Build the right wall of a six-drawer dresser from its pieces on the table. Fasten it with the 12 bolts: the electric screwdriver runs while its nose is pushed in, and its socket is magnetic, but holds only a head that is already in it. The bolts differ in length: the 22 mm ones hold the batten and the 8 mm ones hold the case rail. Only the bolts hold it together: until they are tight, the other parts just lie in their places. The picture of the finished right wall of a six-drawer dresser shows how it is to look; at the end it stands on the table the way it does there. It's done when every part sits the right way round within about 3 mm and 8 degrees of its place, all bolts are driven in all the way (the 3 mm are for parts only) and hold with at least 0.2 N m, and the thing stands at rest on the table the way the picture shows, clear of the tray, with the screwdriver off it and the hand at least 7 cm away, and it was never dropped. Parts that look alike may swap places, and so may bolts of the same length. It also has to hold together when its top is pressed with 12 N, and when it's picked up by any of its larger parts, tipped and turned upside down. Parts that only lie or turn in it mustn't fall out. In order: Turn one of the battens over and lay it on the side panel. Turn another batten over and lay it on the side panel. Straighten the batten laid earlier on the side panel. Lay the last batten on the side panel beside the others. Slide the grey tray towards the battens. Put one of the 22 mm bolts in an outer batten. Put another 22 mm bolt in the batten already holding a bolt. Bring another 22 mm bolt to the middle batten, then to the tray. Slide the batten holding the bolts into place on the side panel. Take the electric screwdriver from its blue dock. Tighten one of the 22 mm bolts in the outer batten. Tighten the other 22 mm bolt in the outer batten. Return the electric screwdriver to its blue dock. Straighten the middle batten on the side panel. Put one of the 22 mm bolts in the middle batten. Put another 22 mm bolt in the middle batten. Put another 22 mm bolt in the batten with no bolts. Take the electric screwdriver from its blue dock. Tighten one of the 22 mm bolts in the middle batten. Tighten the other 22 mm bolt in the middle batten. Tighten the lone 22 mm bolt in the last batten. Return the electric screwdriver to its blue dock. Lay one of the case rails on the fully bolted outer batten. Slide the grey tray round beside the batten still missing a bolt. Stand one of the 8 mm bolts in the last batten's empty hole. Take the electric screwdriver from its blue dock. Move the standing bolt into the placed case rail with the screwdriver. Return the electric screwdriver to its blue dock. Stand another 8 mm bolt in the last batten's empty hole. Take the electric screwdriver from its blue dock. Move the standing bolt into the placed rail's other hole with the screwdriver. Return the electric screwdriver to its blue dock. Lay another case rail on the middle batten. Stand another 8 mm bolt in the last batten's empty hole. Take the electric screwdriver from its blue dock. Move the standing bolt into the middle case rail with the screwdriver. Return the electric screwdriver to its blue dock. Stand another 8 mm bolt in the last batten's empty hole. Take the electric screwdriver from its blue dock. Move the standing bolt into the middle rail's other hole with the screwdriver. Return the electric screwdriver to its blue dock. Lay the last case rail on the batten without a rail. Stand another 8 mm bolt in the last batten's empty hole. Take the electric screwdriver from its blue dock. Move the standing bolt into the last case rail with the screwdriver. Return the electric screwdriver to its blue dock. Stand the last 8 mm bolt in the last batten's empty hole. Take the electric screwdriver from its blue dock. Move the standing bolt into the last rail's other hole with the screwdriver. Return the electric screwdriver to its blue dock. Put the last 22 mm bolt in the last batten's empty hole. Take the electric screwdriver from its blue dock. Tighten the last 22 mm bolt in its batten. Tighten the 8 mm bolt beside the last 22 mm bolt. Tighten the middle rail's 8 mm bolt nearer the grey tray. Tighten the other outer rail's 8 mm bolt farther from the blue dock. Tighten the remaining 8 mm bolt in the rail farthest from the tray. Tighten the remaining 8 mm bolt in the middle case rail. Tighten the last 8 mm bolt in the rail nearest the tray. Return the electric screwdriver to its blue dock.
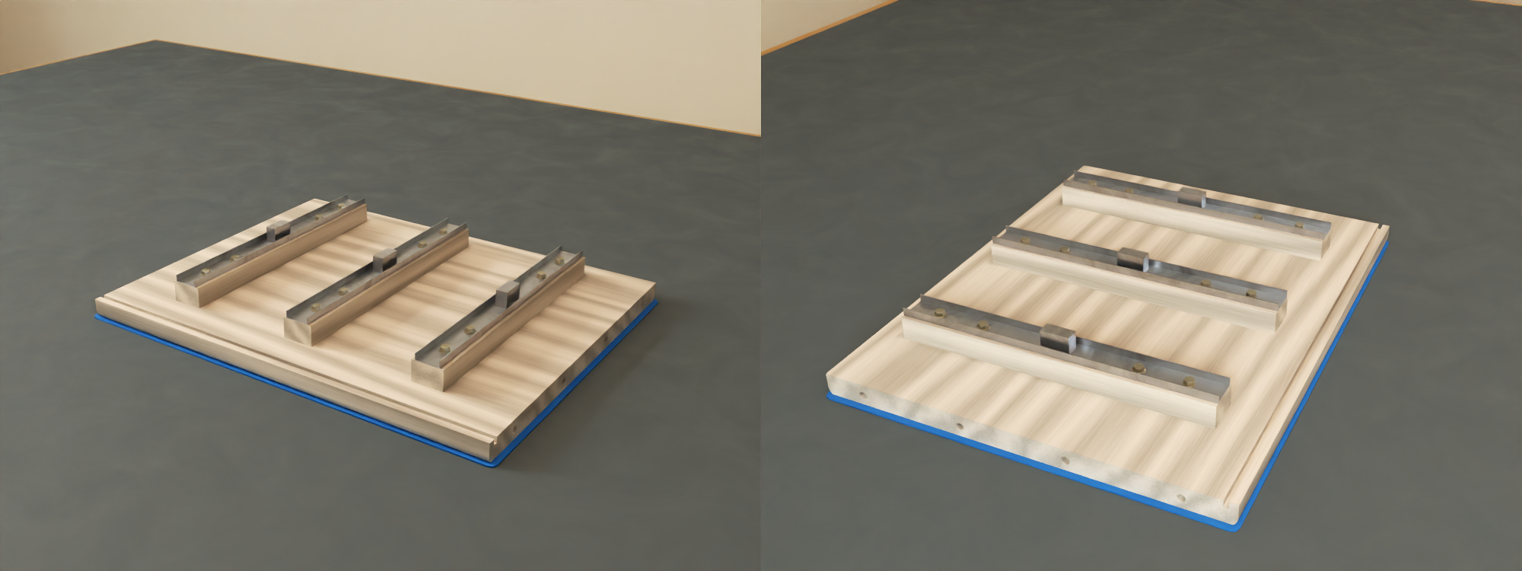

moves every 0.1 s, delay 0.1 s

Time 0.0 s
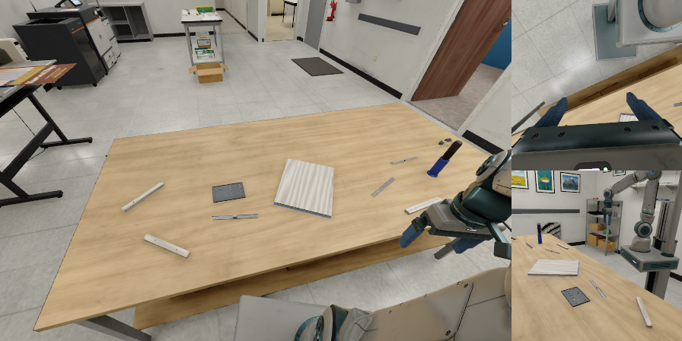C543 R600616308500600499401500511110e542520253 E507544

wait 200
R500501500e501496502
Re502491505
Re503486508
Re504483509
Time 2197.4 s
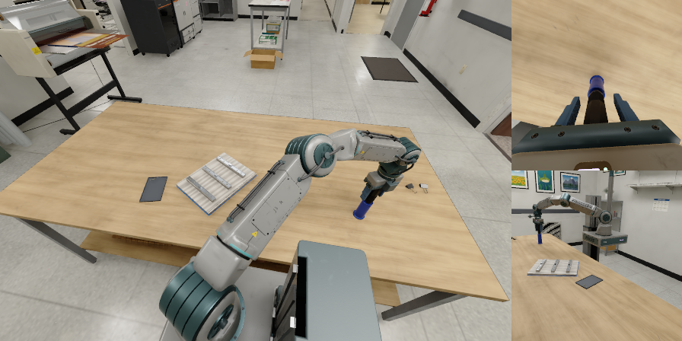C546 R610663370498600501597501524062e531583341 E420547

hold
hold
R500500500
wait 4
R500500500500500500460
R500500500500500500460
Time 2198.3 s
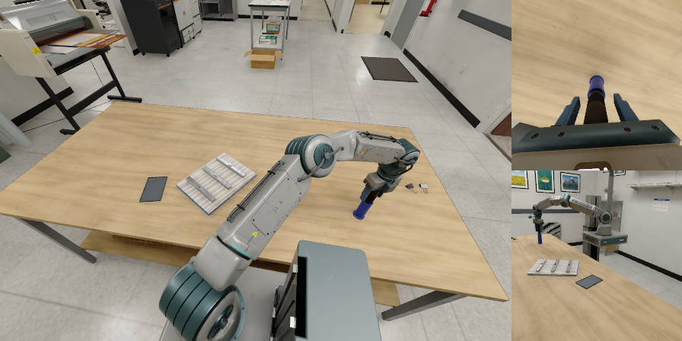C546 R610664370499600501597501524062e531583341 E420547

R500500500500500500460
R500499500500500500467
hold
hold
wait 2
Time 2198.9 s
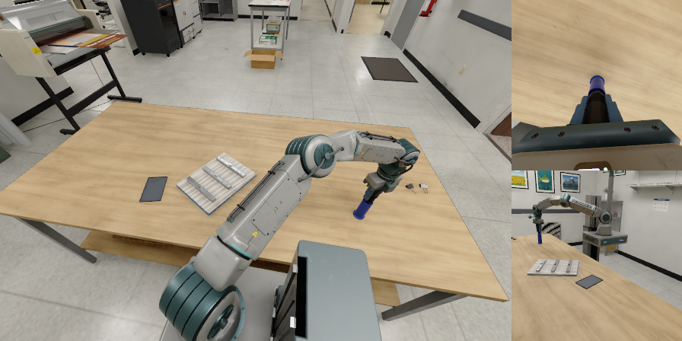C546 R610664370498600500597502524029e531583341 E420547

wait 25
R501497500
R501493500
R502485500
R501477500
R500472500
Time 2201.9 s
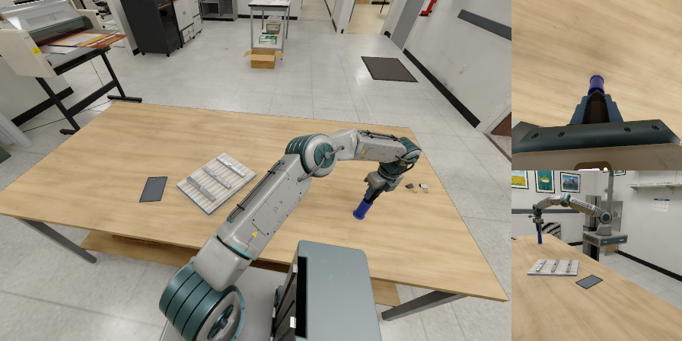C546 R611661370499600501597501524029e531581340 E420547

R500470500
R500466500
R499462499
R499458499
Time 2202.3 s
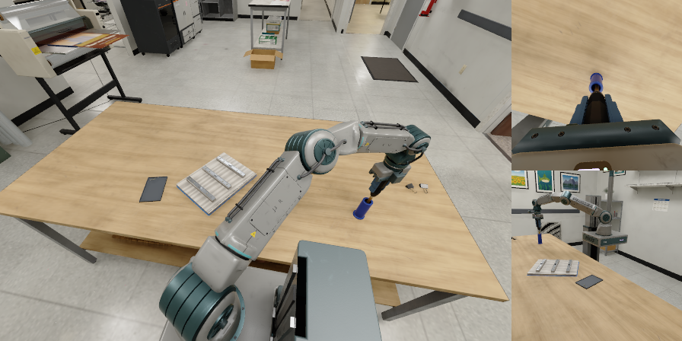C546 R611648370498600501597501524029e530576338 E420547

R499455499
R496458500
R491462502
R481473505500499500500e481483504
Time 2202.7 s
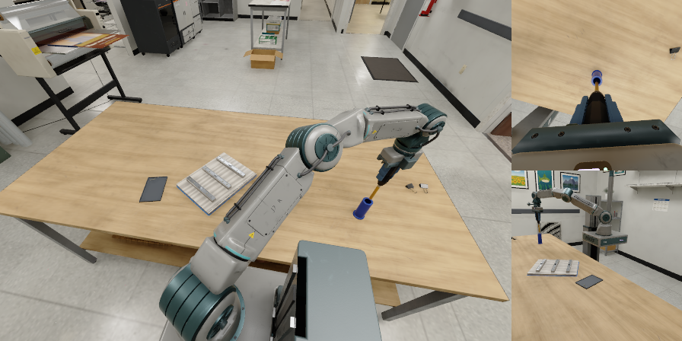C546 R610633370499600501597501524029e529571336 E420547

R471484507
R460495509500498500500
R452501510500496500500
R447505510500494500500
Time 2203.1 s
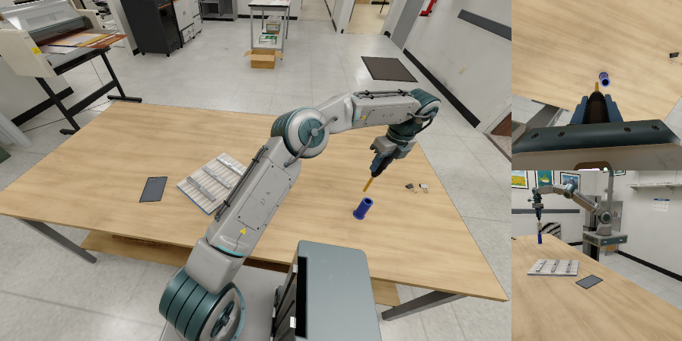C546 R597626373499600501596501527029e514560339 E420547

R445506510499493500500
R445506509499493500500
R444505509500493501500
R444505511500493501500
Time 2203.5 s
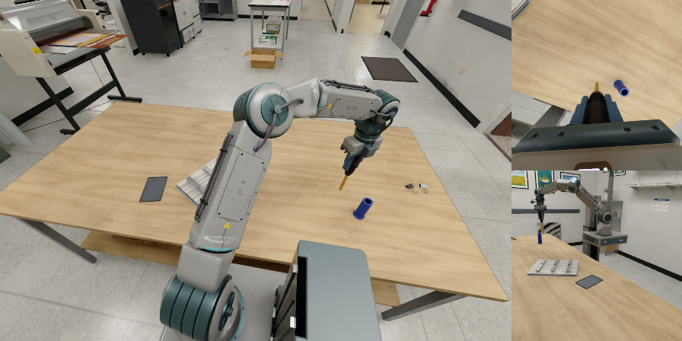C546 R575629376499600501593501536029e495550339 E420547

R444506512500493500500
R444507512499493500500
R444508509500493500500
R444508509500493501500
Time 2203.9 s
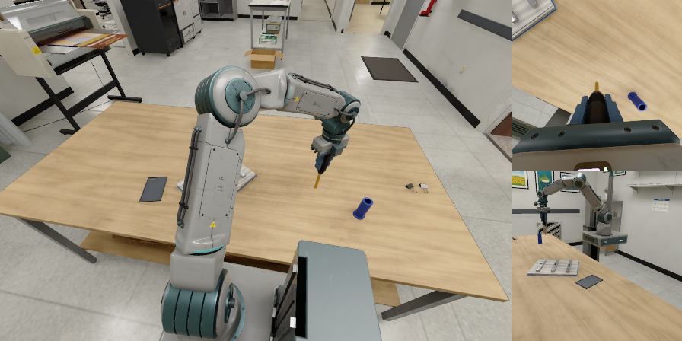C546 R555632381499600500590501544029e484545337 E420547

R443508510500493501500
R443508512500493500500
R445508512500493500500
R446507511500492500500
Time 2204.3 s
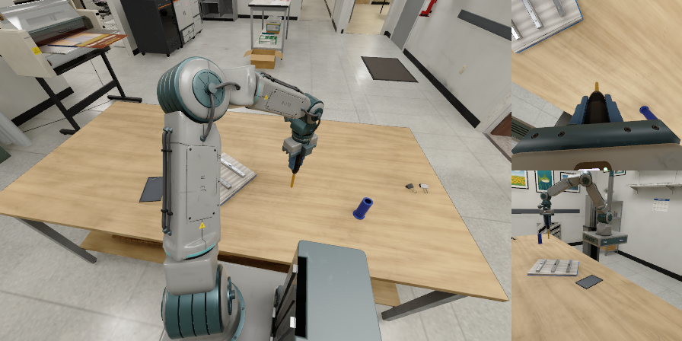C546 R529636385499600501585501553029e468540332 E420547

R446506510499493500500
R445506511500493500500
R444507512500493501500
R444508513500493501500
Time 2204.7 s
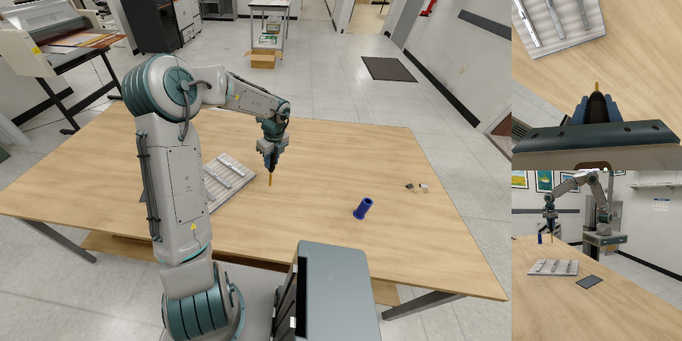C546 R507639389499600500579501562029e458538329 E420547

R444508513500493500500
R445507512500493500500
R446506510500492500500
R446506510500492500500
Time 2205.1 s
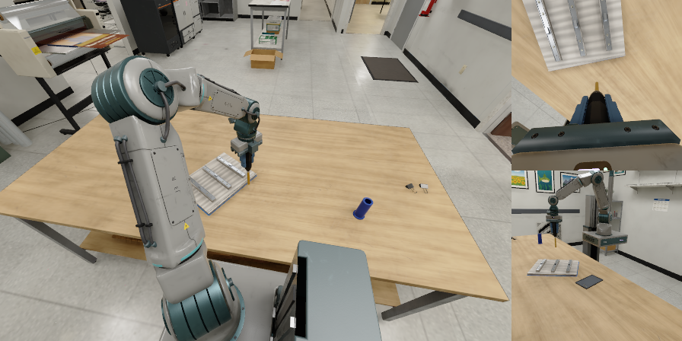C546 R485642394499600500572501569029e448539327 E420547

R444507511500493500500
R443507511500493501500
R444507512500493501500
R446506512500493500500
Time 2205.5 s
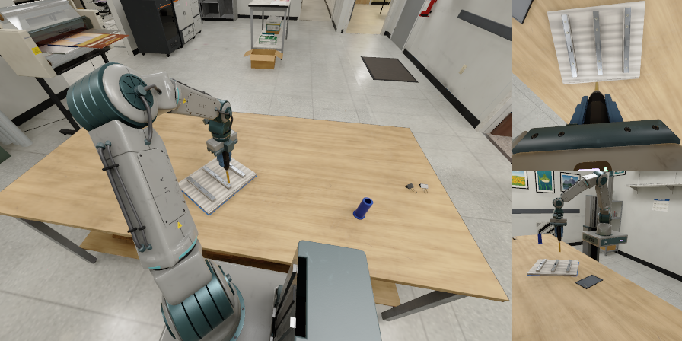C546 R465645398499600499565501576029e441541327 E420547

R447506512500493500500
R447507512500493500500
R448508512500493500500
R454509510501494500500
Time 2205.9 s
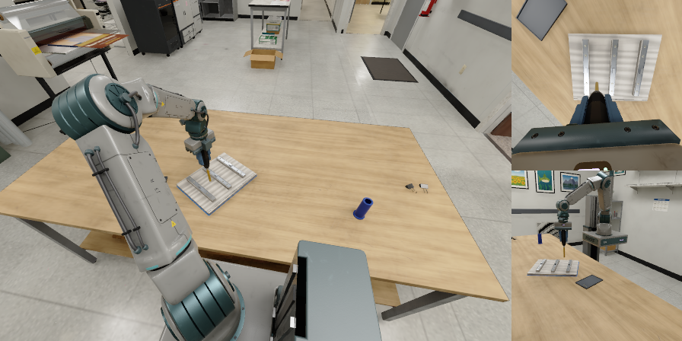C546 R440649403499600499557502582029e430548328 E420547

R463510507501495501500
R477508504500497501500
R488505502
R495503501500499500500
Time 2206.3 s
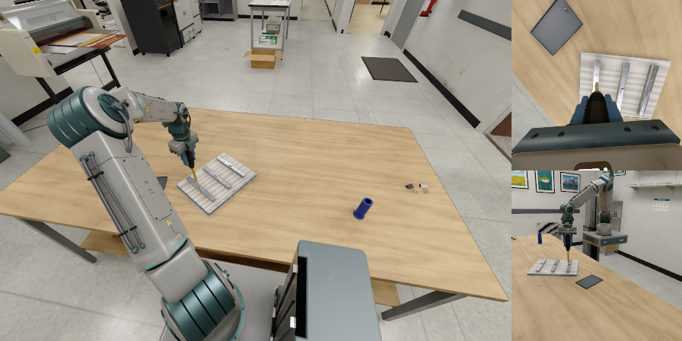C546 R428652406499600499552502586029e426552329 E420547

hold
hold
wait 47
R500499501501500500500
R500500501
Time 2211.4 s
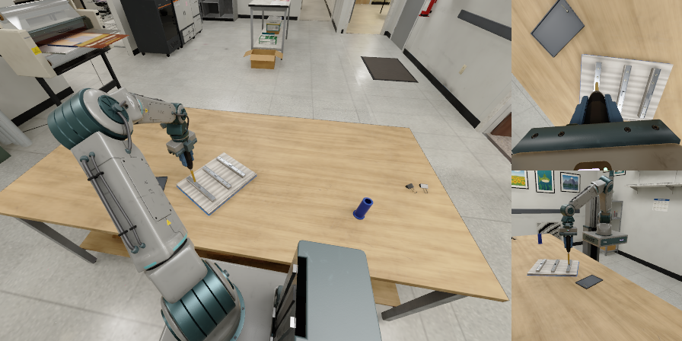C546 R426653406499600499551501586029e425552329 E420547

R500500501501500501500
R500500501
R500499502
hold
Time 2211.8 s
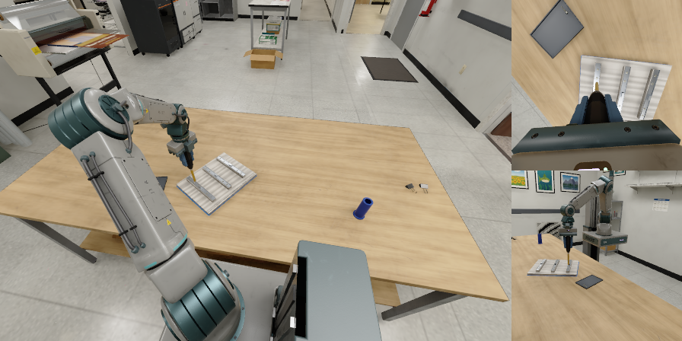C546 R426654407498600500551501586029e426553329 E420547

hold
hold
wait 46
R499500500
R498502501
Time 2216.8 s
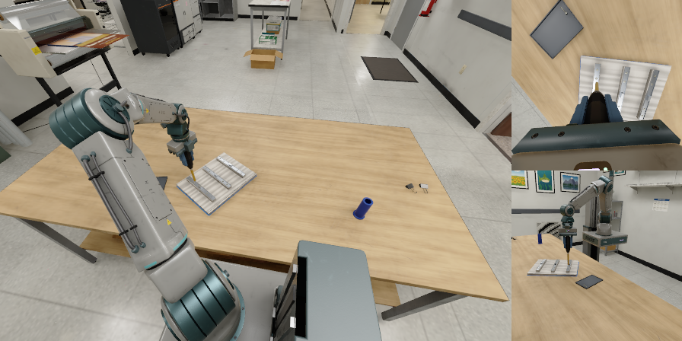C546 R426654407498600500551501586029e426553330 E420547

R497503501
R497504502
R497503502
R497503502
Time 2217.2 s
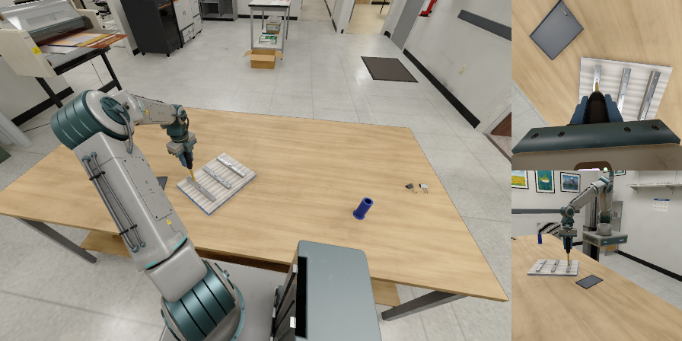C546 R425655408498600500551501586029e425554330 E420547

R497503502
R497504501
R498503501
hold
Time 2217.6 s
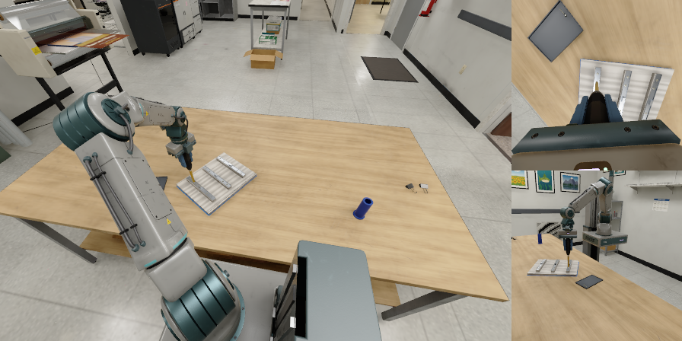C546 R424657408498600500551501586029e424555331 E420547

R500500500
R500500500
hold
hold
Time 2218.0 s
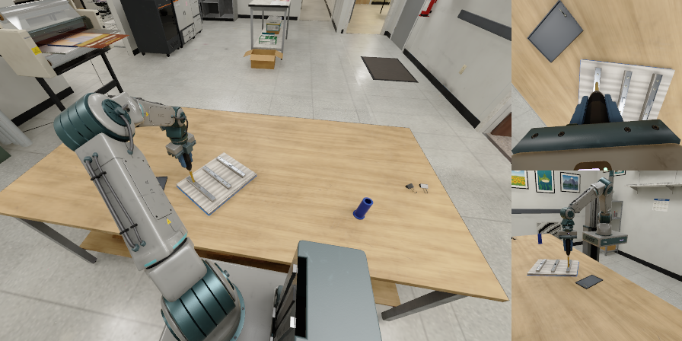C546 R424658409498600500551501586029e424556331 E420547

hold
R500500499
hold
R500500500
R500499500
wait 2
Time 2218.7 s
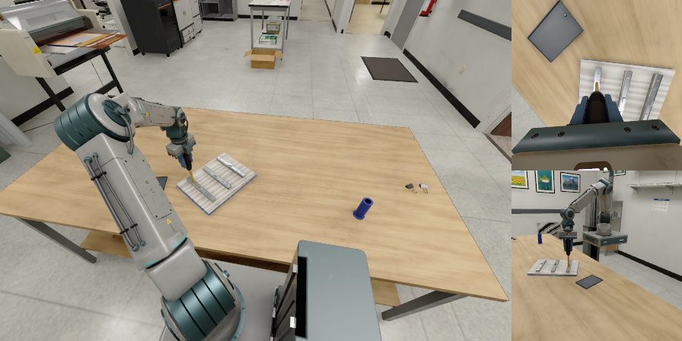C546 R424658408498600500551501586029e424556331 E420547

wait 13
R500499500500499500500
R500499500500492500500
R500499500501485500500
R500500500501482500500
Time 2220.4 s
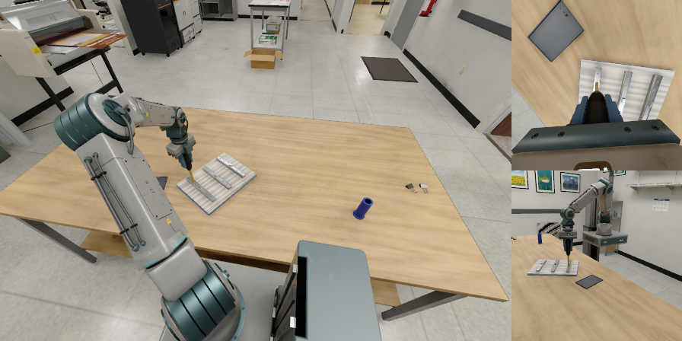C546 R424658409498600500545501589029e425555332 E420547

R501500499500482500500
R500500500500482501500
R499499500500481500500
R500499500501481500500
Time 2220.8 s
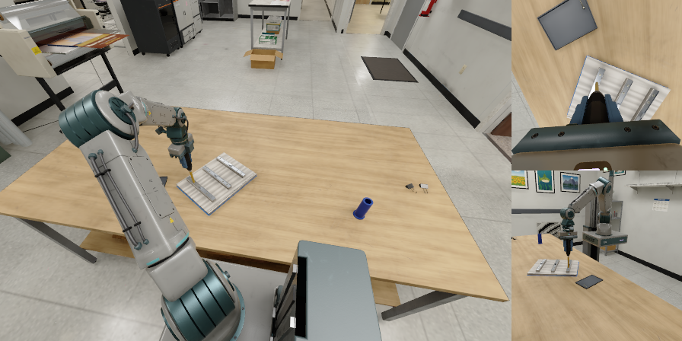C546 R424658408497600499520501598029e427554333 E420547

R500499499501482500500
R500499500500482501500
R500499501500482500500
R500500501500481500500
